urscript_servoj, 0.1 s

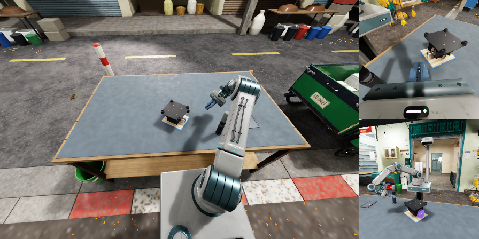R joints 29 64 6 63 31 102 24, 573 -112 143, -36 79 -49, 86 49 16, 6. Torso joints 511. Base. Camera -1 142 756, 62 -6 -78, -10 -99 0
servoj([0.5091, 1.1168, 0.1103, 1.1075, 0.5375, 1.7784, 0.4145])
rq_move(241)
set_torso([0.511])
set_base([0.000, 0.000, 0.0000])

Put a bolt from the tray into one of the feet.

servoj([0.4953, 1.1006, 0.1510, 1.2133, 0.6702, 1.7592, 0.5317])
rq_move(255)
